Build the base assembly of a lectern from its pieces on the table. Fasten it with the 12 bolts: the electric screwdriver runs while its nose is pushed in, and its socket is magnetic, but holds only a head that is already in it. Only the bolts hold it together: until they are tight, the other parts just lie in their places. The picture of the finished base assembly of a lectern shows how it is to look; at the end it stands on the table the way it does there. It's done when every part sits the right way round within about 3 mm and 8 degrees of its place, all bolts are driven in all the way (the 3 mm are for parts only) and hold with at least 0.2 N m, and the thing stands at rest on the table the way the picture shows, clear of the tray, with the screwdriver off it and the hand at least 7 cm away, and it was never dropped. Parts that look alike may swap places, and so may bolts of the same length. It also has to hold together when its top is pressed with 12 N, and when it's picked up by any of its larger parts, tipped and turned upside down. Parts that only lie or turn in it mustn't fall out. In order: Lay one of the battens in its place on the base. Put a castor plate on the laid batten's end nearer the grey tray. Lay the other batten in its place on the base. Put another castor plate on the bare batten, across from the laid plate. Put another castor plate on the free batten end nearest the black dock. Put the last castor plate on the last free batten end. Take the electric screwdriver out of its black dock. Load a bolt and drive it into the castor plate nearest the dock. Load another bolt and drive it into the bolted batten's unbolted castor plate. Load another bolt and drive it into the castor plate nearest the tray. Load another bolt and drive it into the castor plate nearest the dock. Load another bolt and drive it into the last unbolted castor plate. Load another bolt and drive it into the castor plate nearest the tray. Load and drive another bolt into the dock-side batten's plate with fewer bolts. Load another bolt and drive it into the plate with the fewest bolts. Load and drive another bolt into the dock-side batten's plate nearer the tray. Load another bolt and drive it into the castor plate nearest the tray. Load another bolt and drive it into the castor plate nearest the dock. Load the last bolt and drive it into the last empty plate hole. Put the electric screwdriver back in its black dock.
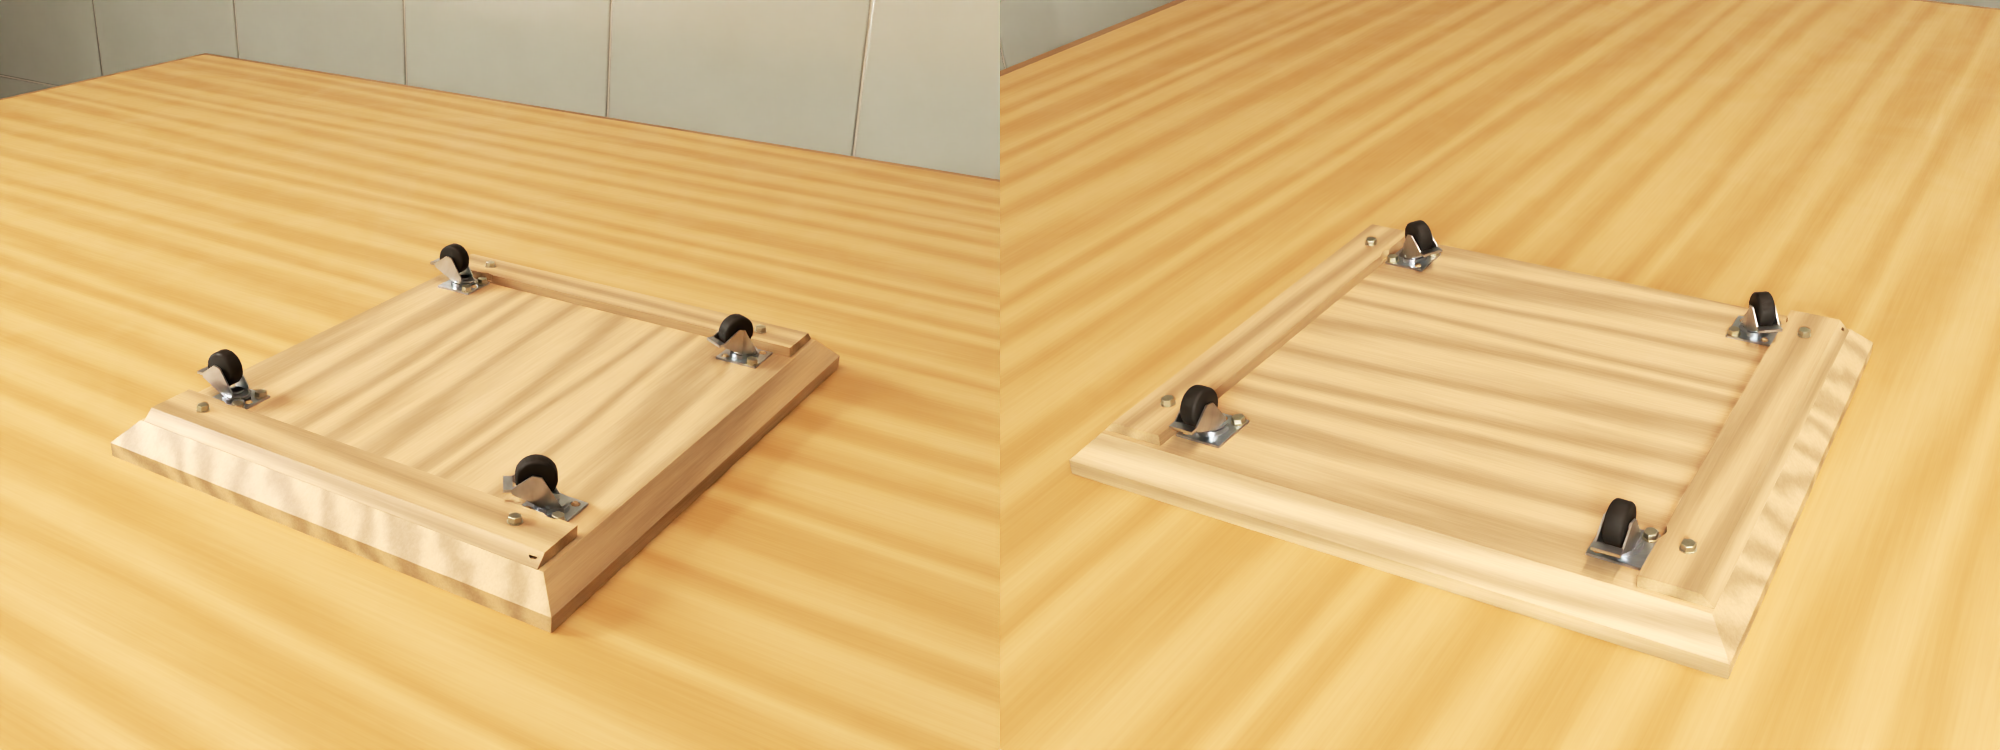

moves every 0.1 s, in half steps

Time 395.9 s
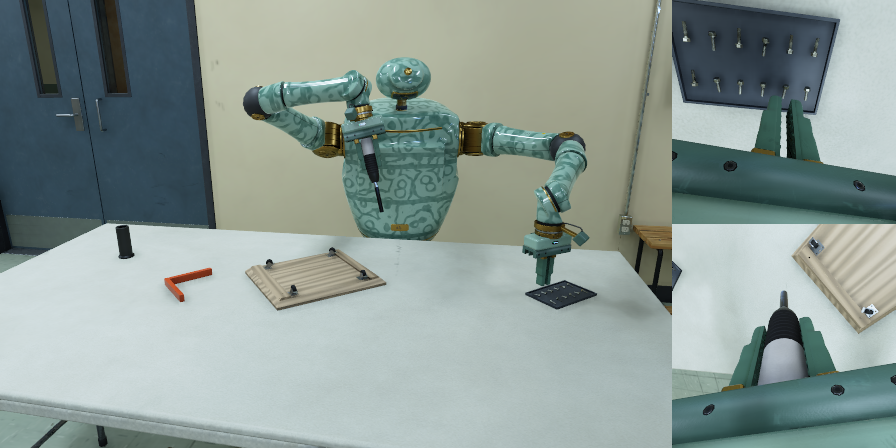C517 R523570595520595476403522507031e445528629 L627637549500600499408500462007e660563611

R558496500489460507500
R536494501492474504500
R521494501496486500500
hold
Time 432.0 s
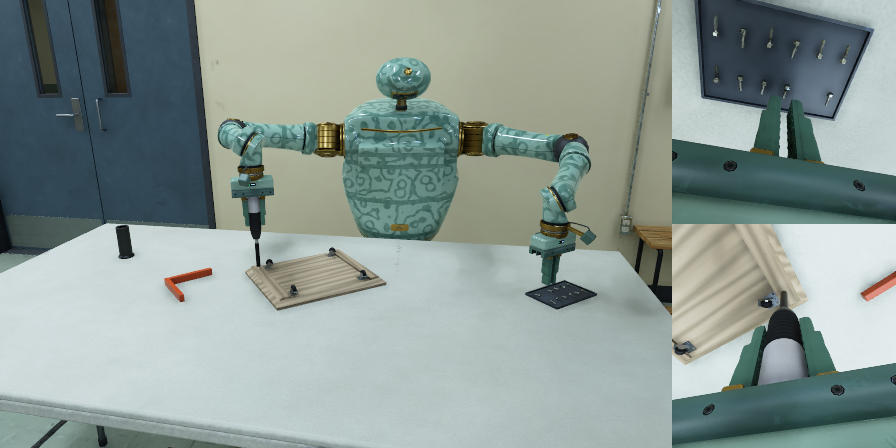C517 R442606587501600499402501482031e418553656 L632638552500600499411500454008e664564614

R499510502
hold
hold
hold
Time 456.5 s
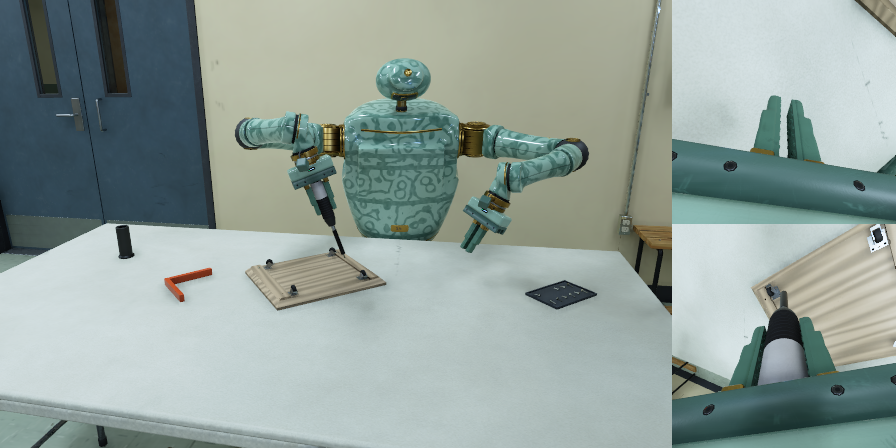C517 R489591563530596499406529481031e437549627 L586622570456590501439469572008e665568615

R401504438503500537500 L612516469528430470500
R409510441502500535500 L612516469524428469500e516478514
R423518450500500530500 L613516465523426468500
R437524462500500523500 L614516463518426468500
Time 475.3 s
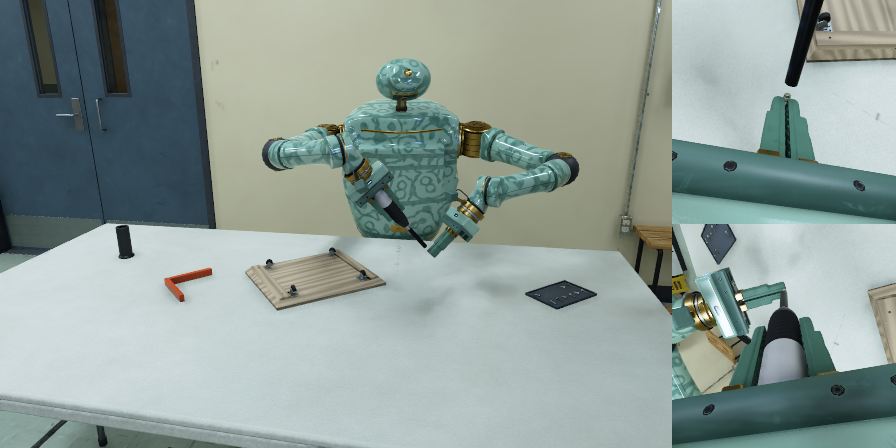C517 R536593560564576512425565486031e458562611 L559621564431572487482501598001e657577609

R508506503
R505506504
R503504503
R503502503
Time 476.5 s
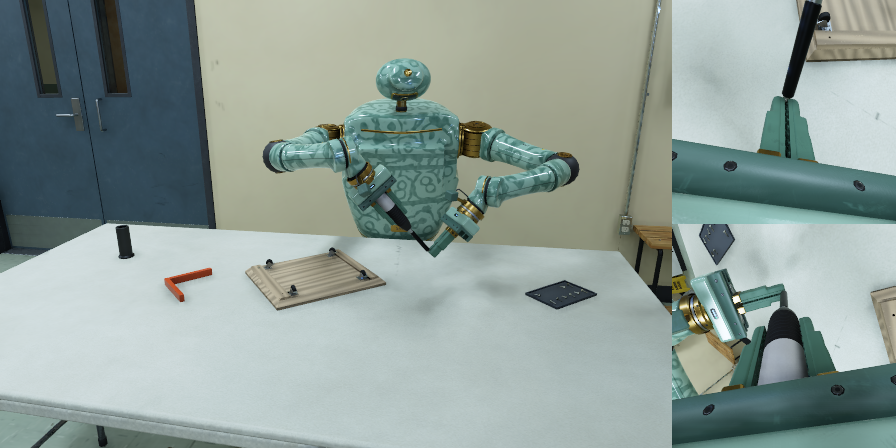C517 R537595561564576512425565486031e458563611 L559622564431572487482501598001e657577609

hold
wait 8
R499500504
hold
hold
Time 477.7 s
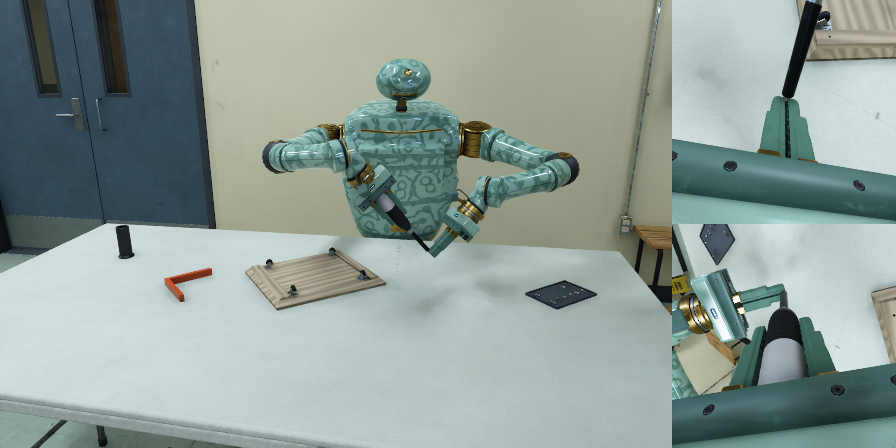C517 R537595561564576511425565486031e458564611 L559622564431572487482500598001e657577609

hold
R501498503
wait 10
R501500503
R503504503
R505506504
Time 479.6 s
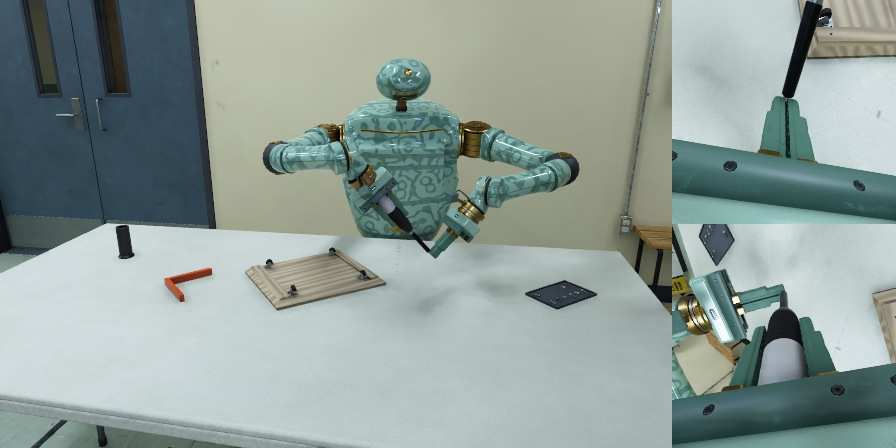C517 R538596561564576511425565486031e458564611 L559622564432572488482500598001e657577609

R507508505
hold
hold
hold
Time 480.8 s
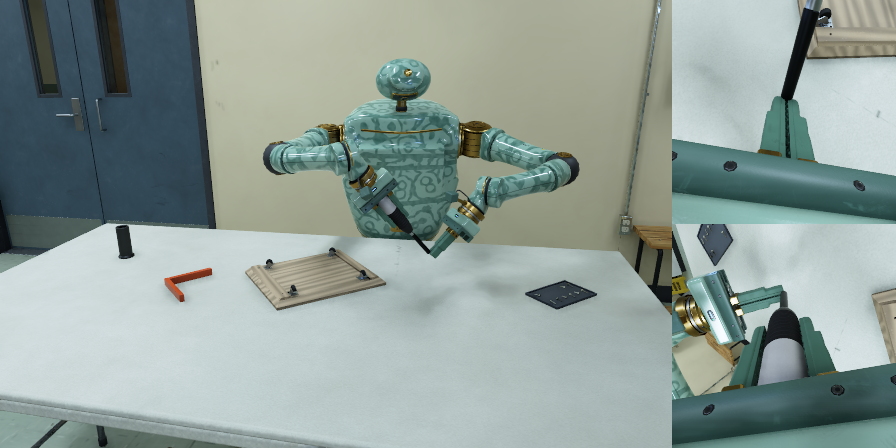C517 R538597561564576511425565486031e458564611 L559622564432572488482500598001e657577609

R505502504
R506496502 L495496502499500502513
R504496500
R502496501
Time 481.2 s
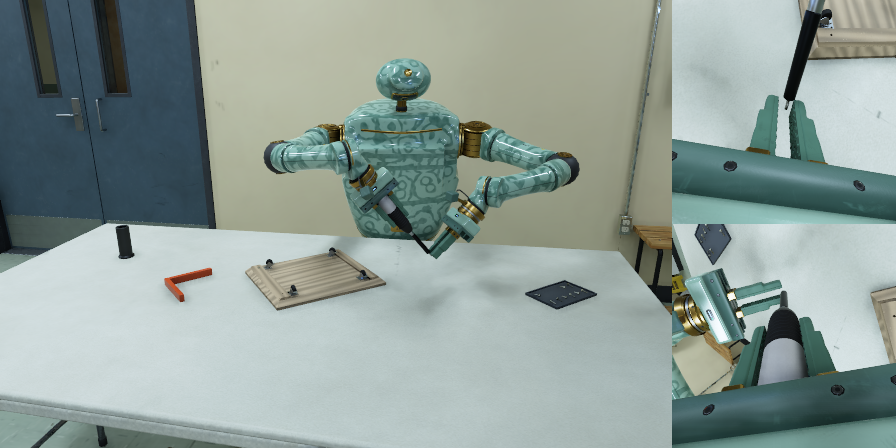C517 R538597561563577512424564486031e459564610 L559622564432572487482501598013e657577609

R503498503
hold
hold
hold
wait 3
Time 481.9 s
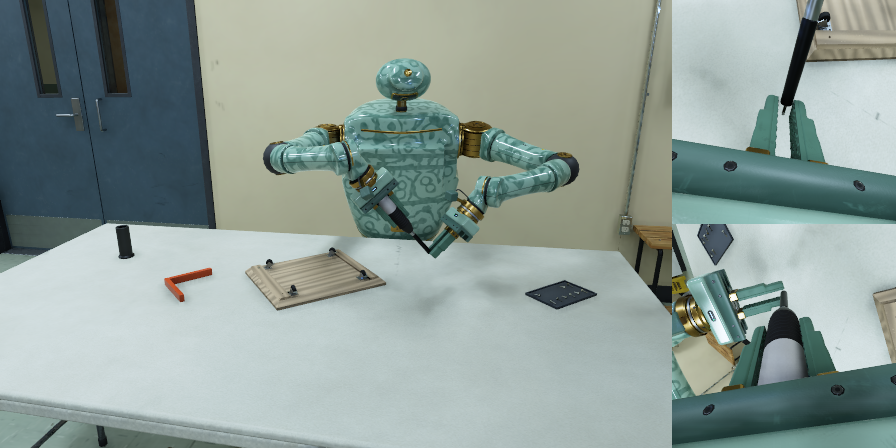C517 R539597561564576512425565486031e458564611 L559622564431572487482500598013e657577609

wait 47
R497494501 L504494501
R494490500 L508490503
R486484503499498504500 L518486502503498499500
R476480506498500512500 L530484500507494498500
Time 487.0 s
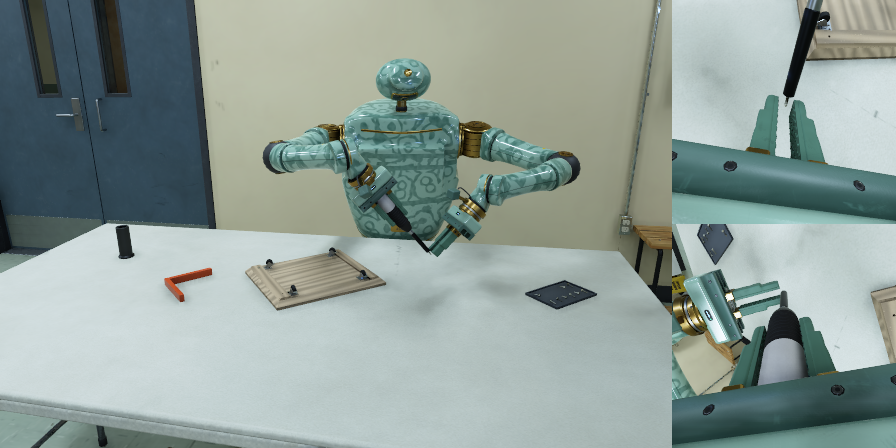C517 R537595561563577512424564486031e458563611 L561620564432572487482500598013e659576610

R462480516495500524500 L546484496513484494500
R450482526492500538500 L563488491521476489500
R443488534492500550500 L579498482531464486500
R439498539491500559500 L591508472539452482496
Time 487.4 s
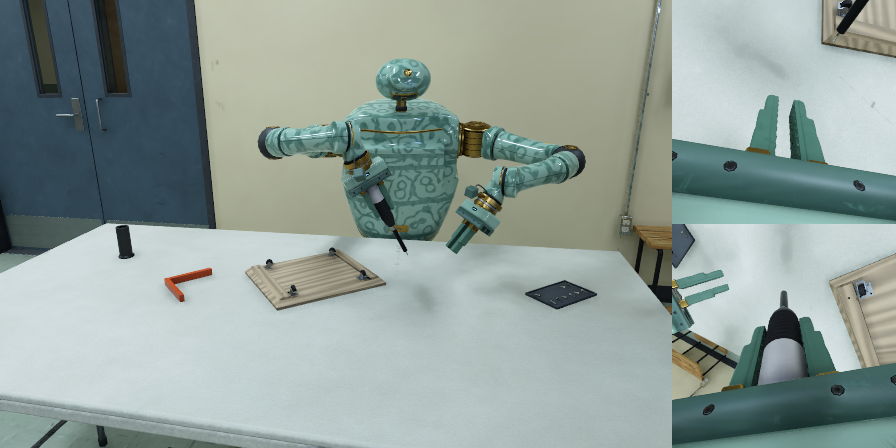C517 R527593566541591507410541483031e455552613 L573618562439578487464487592013e664572614

R441508538491500559500 L602518467543442477500
R447518534492500550500 L603522470541436475500
R461526526495500537500 L607520469540432472500
R475528516498500523500 L611518464538430472500
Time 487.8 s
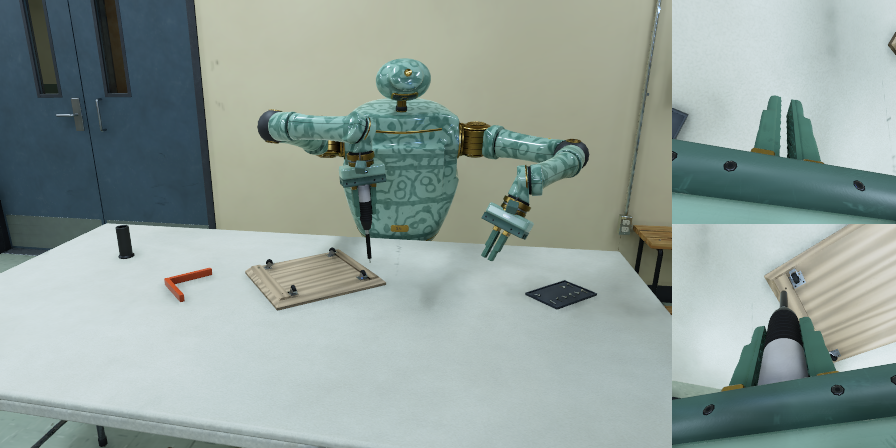C517 R516597572506600501402506482031e455543615 L596622555458590490425471559008e666568615

R488526508498498510500 L611518464532428471500
R496522505499500504500 L609520466528426472500
R499512504 L608520467524426470500
R499504502 L602526472519430471500e486486486
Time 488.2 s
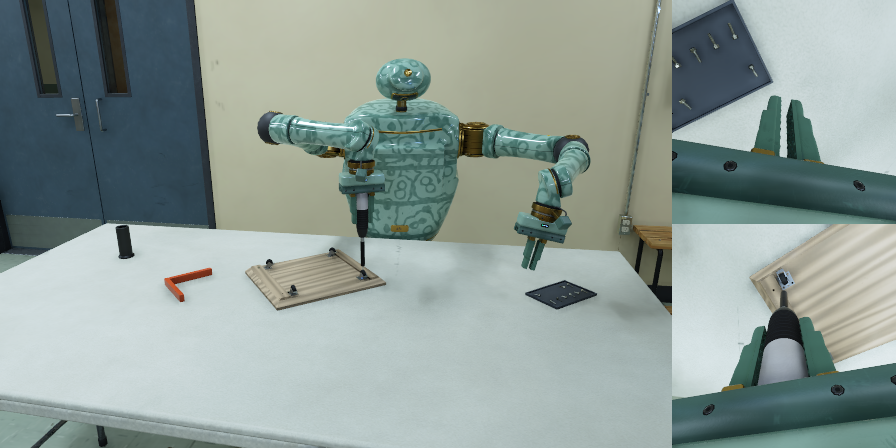C517 R515602573501600500402501482031e455544615 L620627548480598495402481505008e665565614

R500500500 L587530477512438473500
L571534481508450477500
L550532485506464483500
R501496503 L532530488502476488500
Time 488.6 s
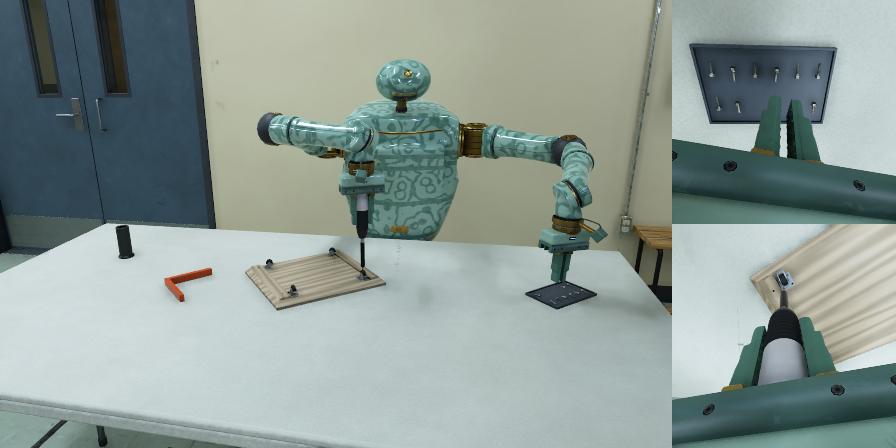C517 R515602573501600500402501482031e455545615 L635634544497600499406497467008e661565611

L517522494501488492500
L507516498
L501508503
L499502502
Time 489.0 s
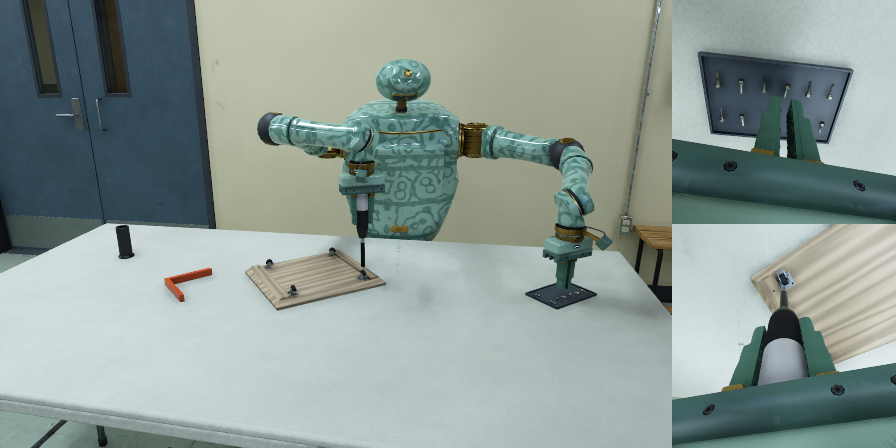C517 R515602573501600500402501482031e455545615 L637638543500600500408500462008e660567610

hold
hold
hold
hold
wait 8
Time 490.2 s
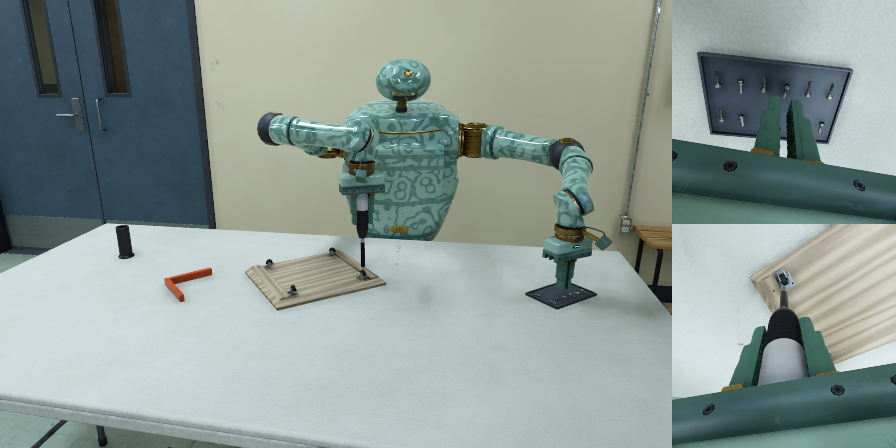C517 R515602573501600500402501482031e455545615 L637638543500600499408500462008e660567610

R499498502
R500502500
R500506500
R500508500
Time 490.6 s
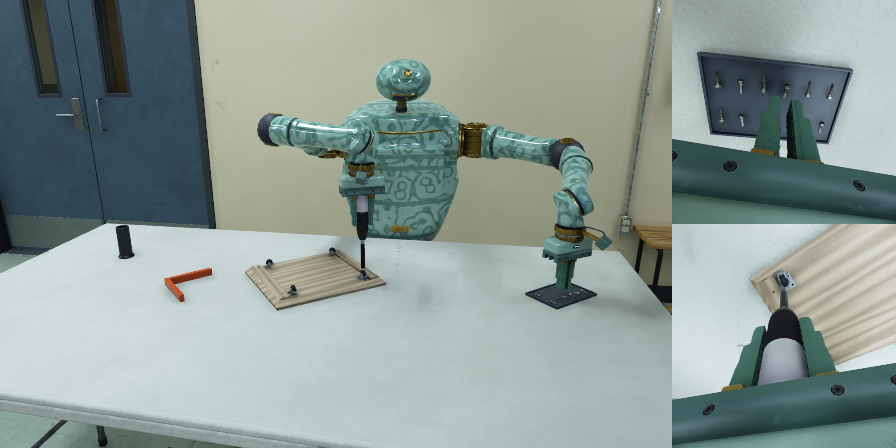C517 R515603573501600500402501482031e455545615 L637638543500600499408500462008e660567610

R500508500
R500506500
hold
R499502502
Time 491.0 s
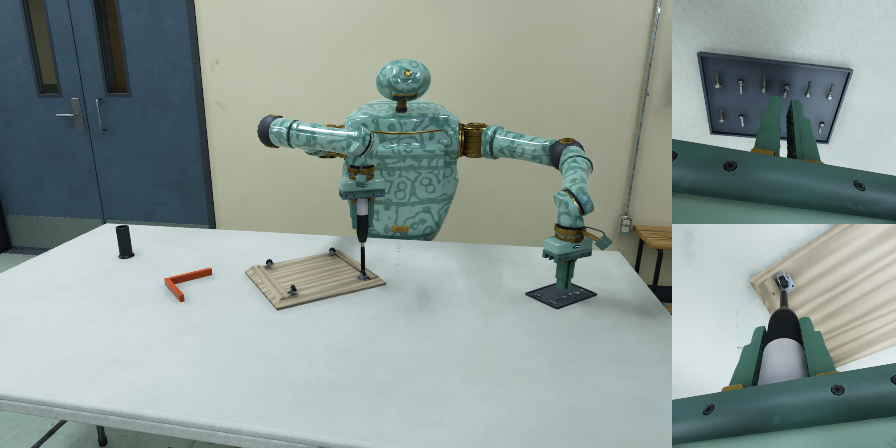C517 R515605572501600500402501482031e455546614 L637638543500600499408500462008e660567610

hold
R499500502
R502500501
R502502501
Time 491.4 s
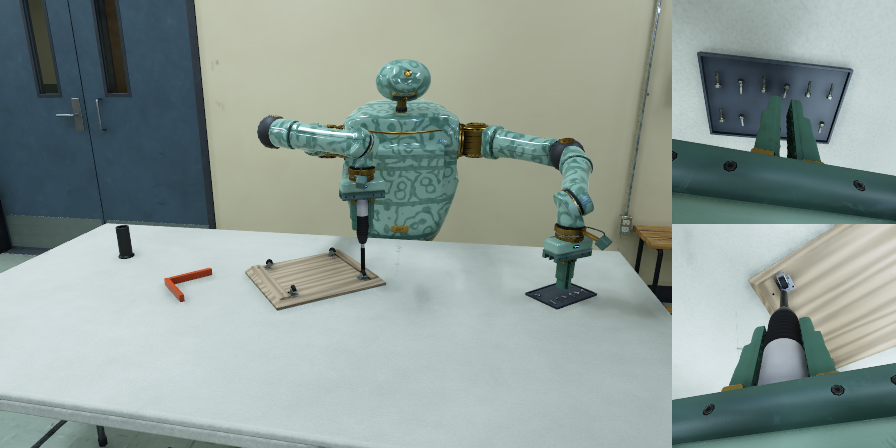C517 R515606572501600500402501482031e455547614 L637638543500600499408500462008e660567610

hold
R499500504
R499502504
R499502502
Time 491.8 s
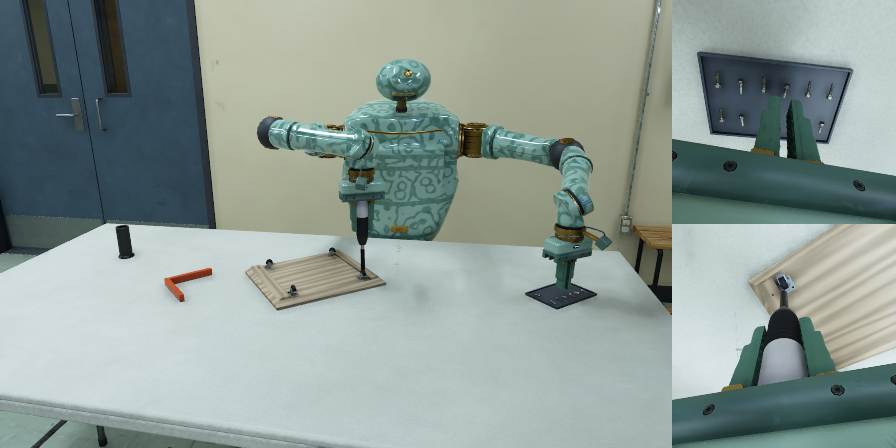C517 R515607573501600500402501482031e455547614 L637638543500600499408500462008e660567610

R499502502
R499502502
R499502502
R499496502
hold
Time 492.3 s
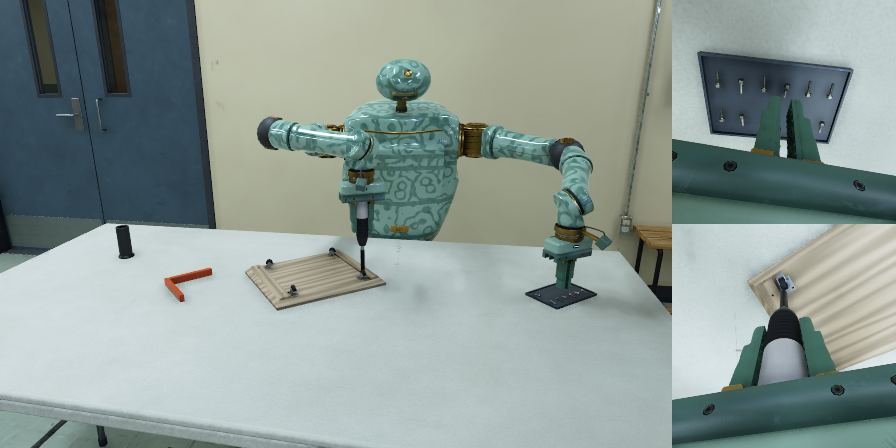C517 R515607573501600500402501482031e455548614 L637638543500600499408500462008e660567610

hold
R501498503
hold
hold
hold
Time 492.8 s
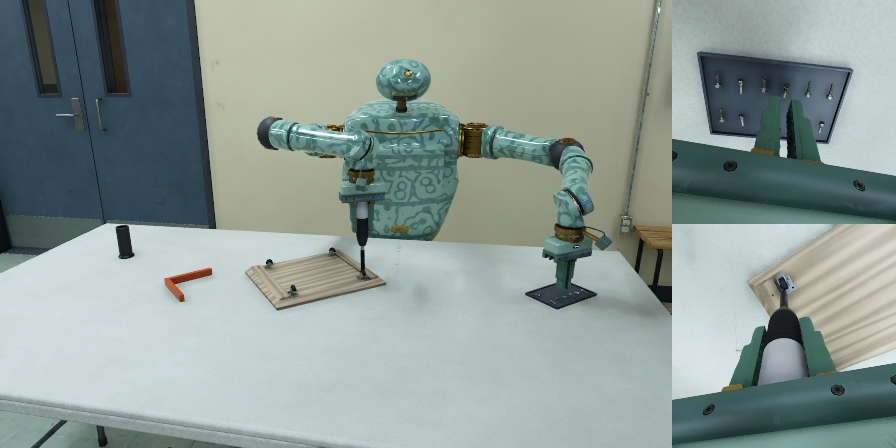C517 R515607573501600500402501482031e455548614 L637638543500600499408500462008e660567610

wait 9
R499500502
R499504502502500501500
R499508502
hold
R499506502
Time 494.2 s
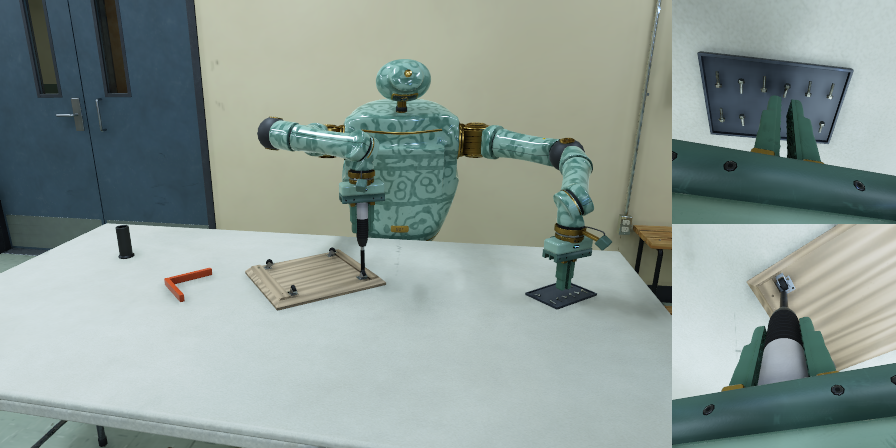C517 R515608573501600500402501482031e455548614 L637638543500600499408500462008e660567610

R499508502
hold
hold
hold
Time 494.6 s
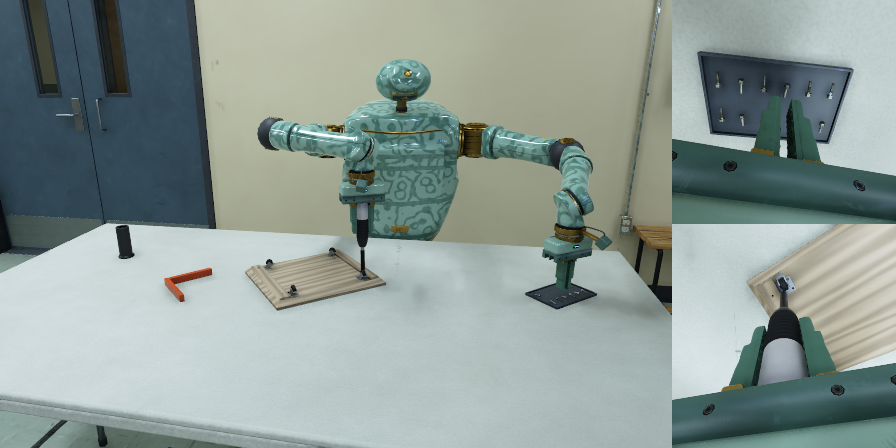C517 R515608573501600500402501482031e455548614 L637638543500600499408500462008e660567610

hold
hold
L500500500
R499508502 L500504500
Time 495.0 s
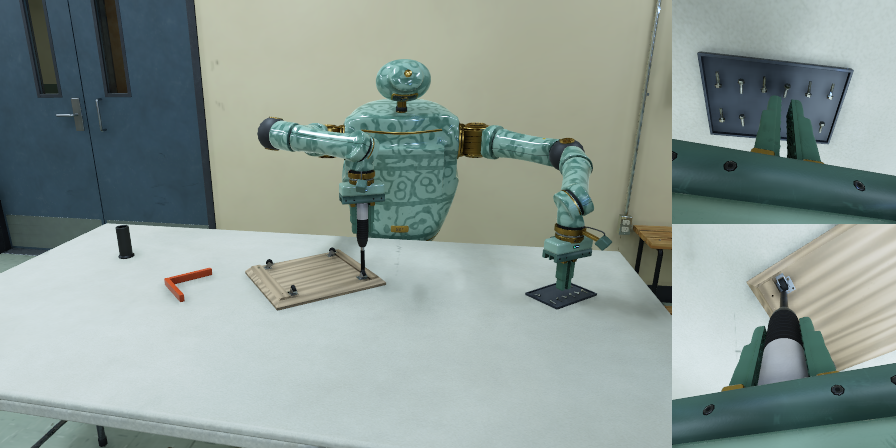C517 R515608573501600500402501482031e455548614 L637638543500600499408500462008e660567610

L498508499
R499508502 L498510499
R499508502 L500510500
L500510500
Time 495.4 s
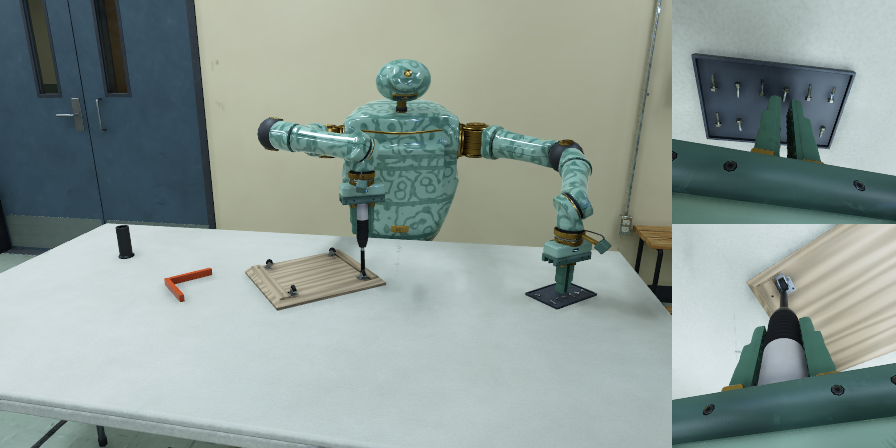C517 R515608572501600500402501482031e455548614 L637640543500600499408500462008e660568610

R499508502 L500510500
L500510500
R499510502 L500508500
L499506502
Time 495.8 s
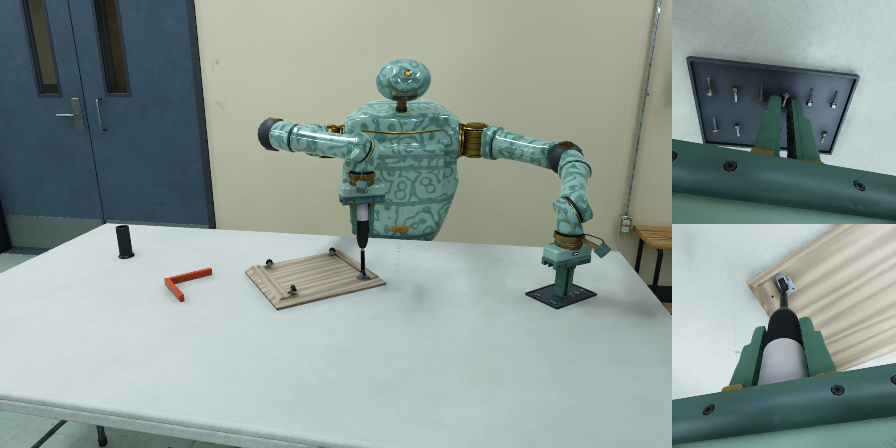C517 R515609572501600500402501482031e455548614 L637642543500600499408500462008e659569609

L499504502
L499504502
L502504501
L502504501
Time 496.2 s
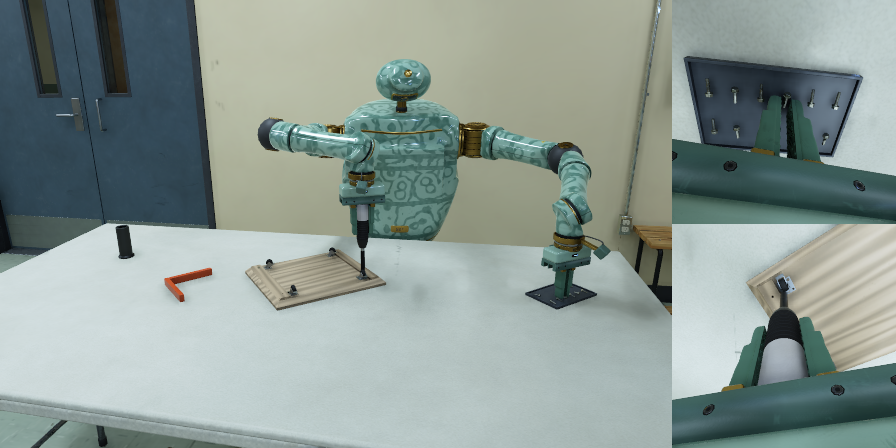C517 R515609572501600500402501482031e455548614 L637643543500600499408500462008e659570610

R499508502 L500504500
R499510502 L500500500
hold
R499508502
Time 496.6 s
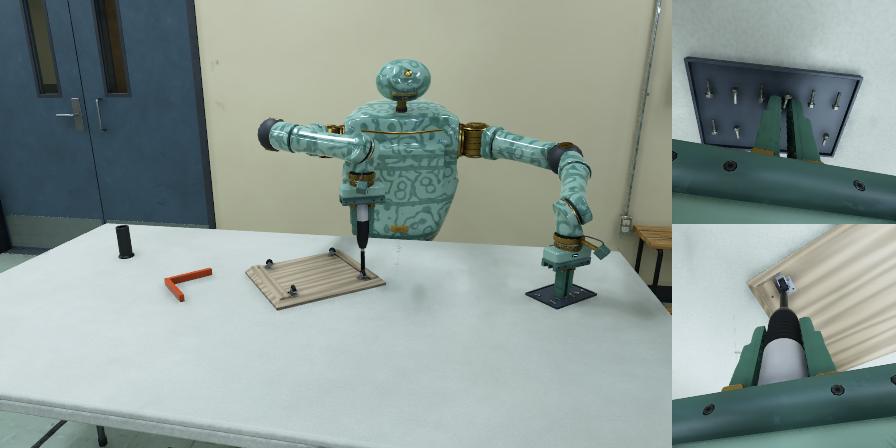C517 R515609573501600500402501482031e455549614 L637643543500600499408500462008e659570610

hold
hold
hold
hold
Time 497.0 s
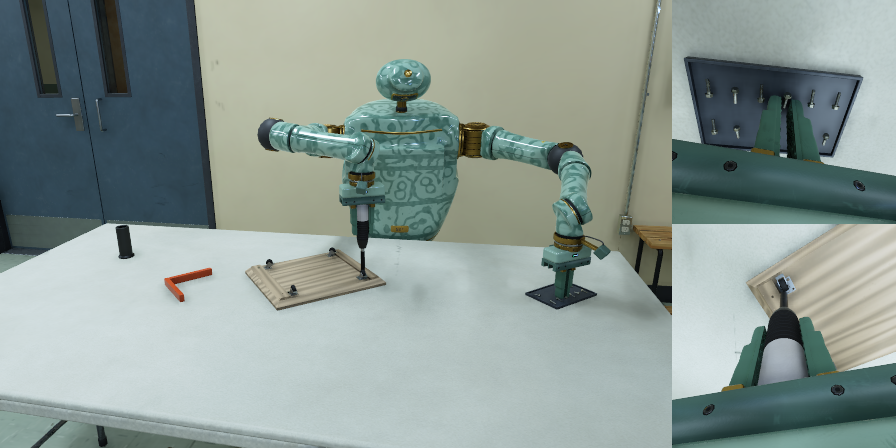C517 R515609573501600500402501482031e455549614 L637643543500600499408500462008e659570610

hold
R499508502
L500500500500500500492
R499510502
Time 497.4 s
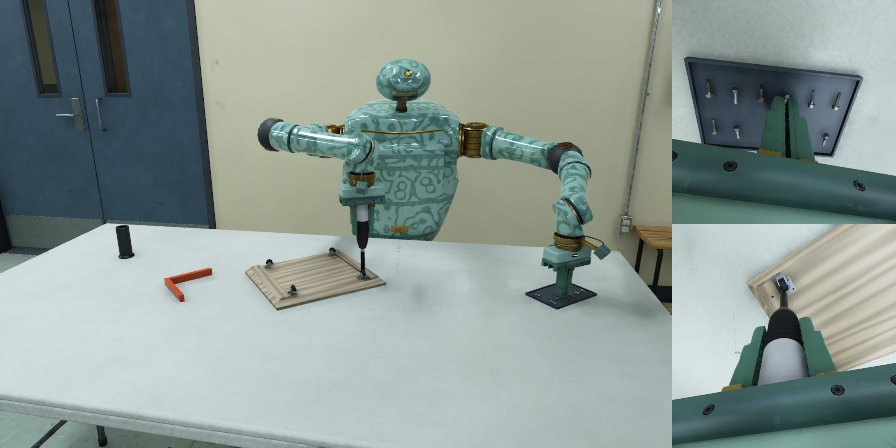C517 R515609573501600500402501482031e455549614 L637643543500600499408500462001e659570610

hold
hold
hold
hold
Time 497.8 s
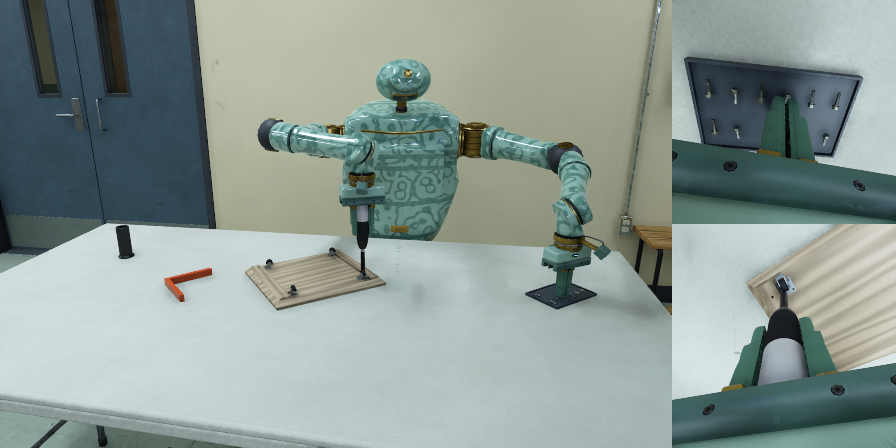C517 R515609573501600500402501482031e455549614 L637643543500600499408500462001e659570609

hold
R499508502
R499510502
hold
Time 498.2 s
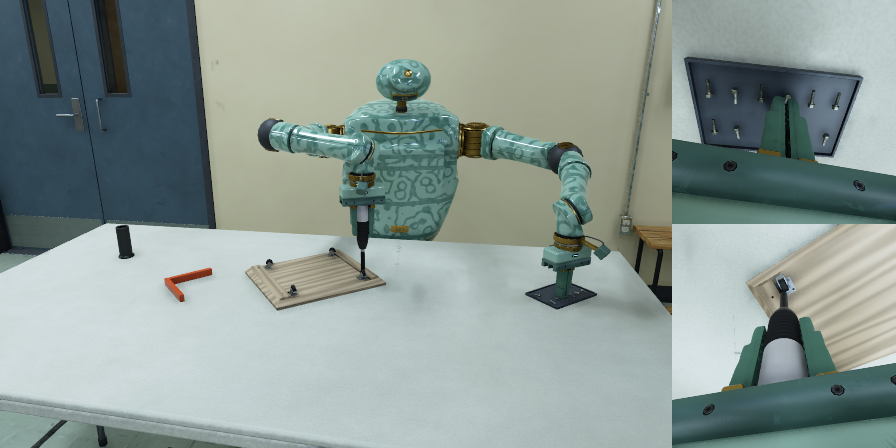C517 R515610573501600500402500482031e455549614 L637643543500600499408500462001e659570609

hold
hold
hold
hold
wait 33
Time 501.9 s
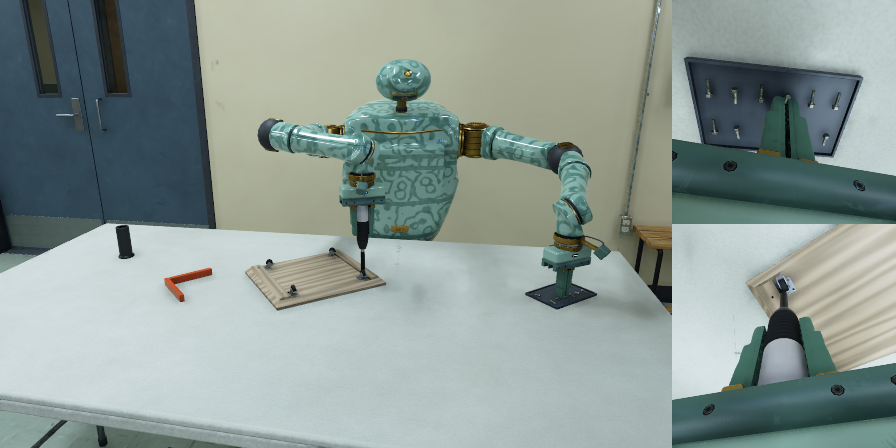C517 R515610573501600500402500482031e455549614 L637643543500600499408500462001e659570609

hold
hold
hold
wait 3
R499502502 L500498500
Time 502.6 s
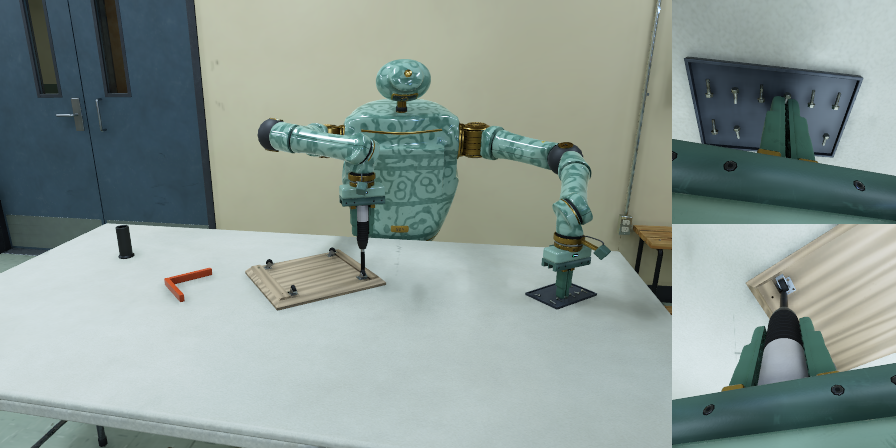C517 R515610573501600500402500482031e455549614 L637643543500600499408500462001e659570609

R499468502 L500494500
R499434502 L499486502500502500500
R502432501501500498500 L494476504497506501500
R506452500500500496500 L488468504497512503500
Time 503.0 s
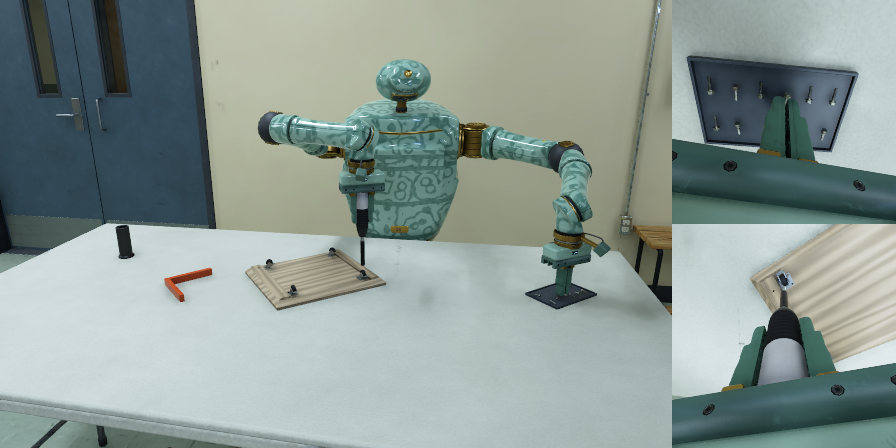C517 R515600572501600501402501482031e456543615 L637641543500600499407500464001e660568610

R515466493502500490500 L476460506495524507500
R526468486502500482500 L462454511491538512500
R542470484503500474500 L446454518486554516500
R555472478504500465500 L432462524482564519500
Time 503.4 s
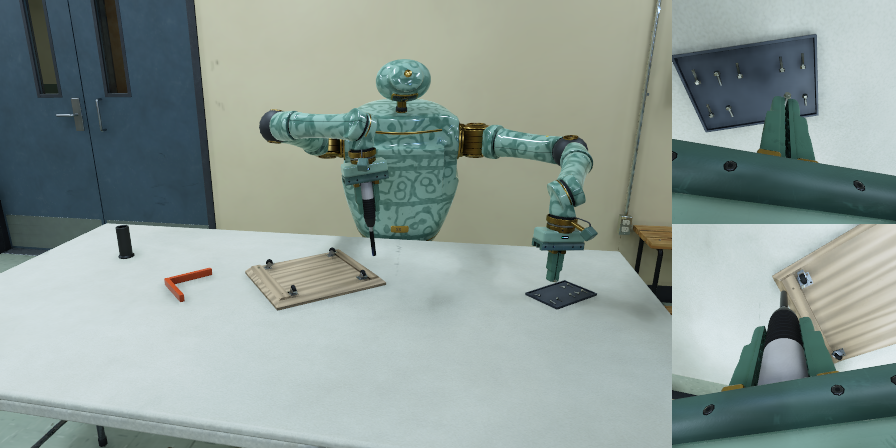C517 R521593570514599503403514482031e457544614 L629632545492599493401491491001e664565613

R564476470507500458500 L420472526480570520500
R570480466507500453500 L410478529476576523500
R569486468507500453500 L405484531472576524500
R566488471506500455500 L404490535469574525500
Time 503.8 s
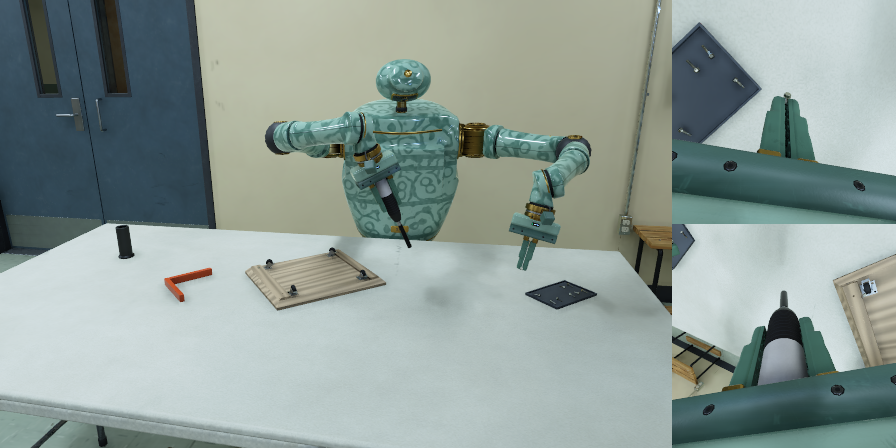C517 R535589563544589509412545484031e461552610 L611627551471595485413481546001e668566617

R560496477505500463500 L398490535467574526500
R549500482504502472500 L396490534464572527500
R538502489501500481500 L398488535464566527500
R527504497500500489500 L406486536464558527500
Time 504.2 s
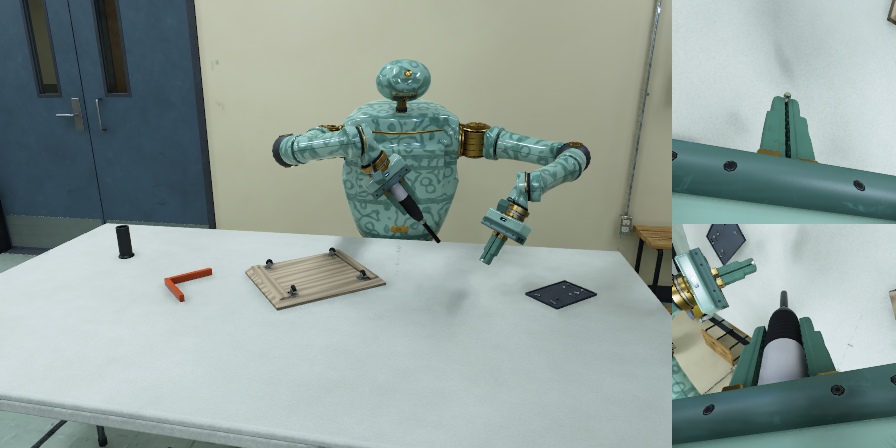C517 R546589559562578512424563486031e466559607 L589625557447583484452486587001e668571618

R515504501 L421486530470548523500e493518495
R506504502 L438488524476538519500
R502502501 L456490516482524513500
R502500501501500498500 L475494510491514507500
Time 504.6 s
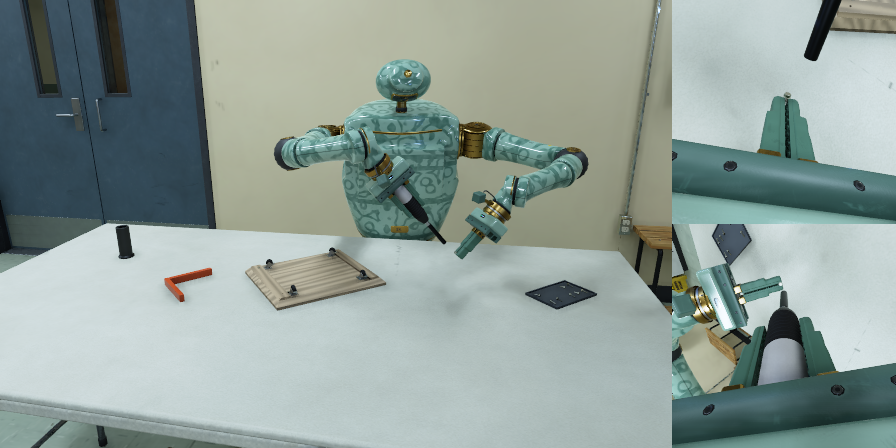C517 R548590559563576512425564486031e467561607 L575622562433573486479499598001e666575617

L488496504
R499498502 L496498500499502502500
L499498502
hold
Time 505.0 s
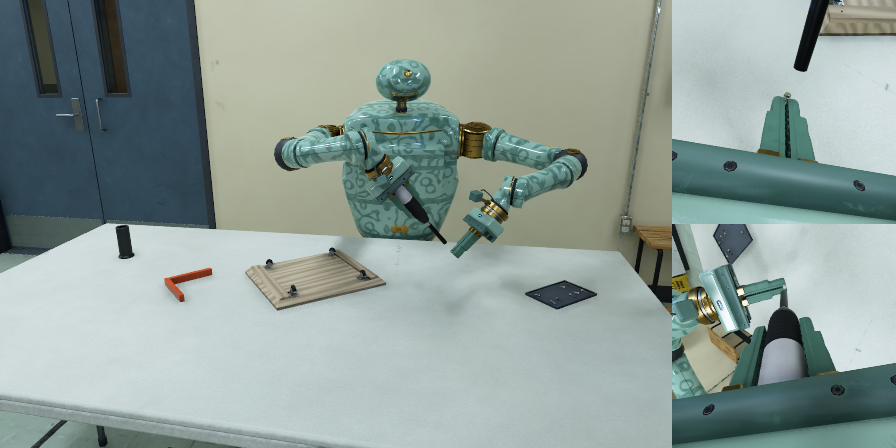C517 R548590559564576512425565486031e467561607 L573622562431571487482501598001e666575616

hold
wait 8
R502500501
R504504500
R507506498
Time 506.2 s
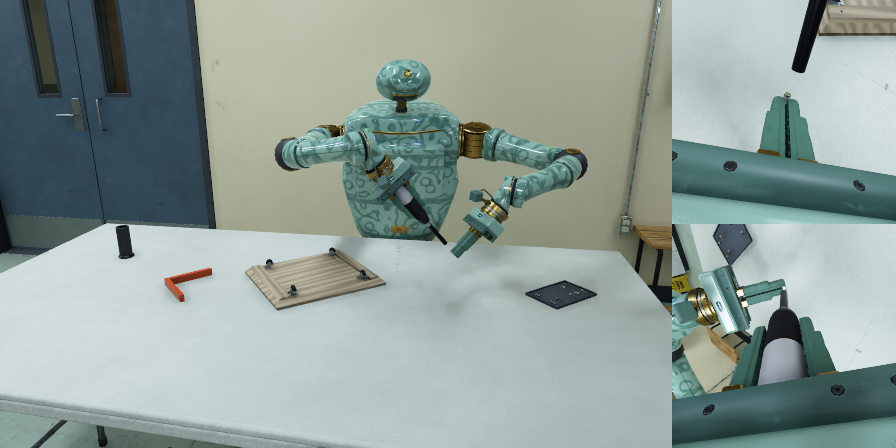C517 R548591559564576512425565486031e467561607 L574622563431571487482501598001e666575616

R506506500
R506506502
R507504505
R508504503
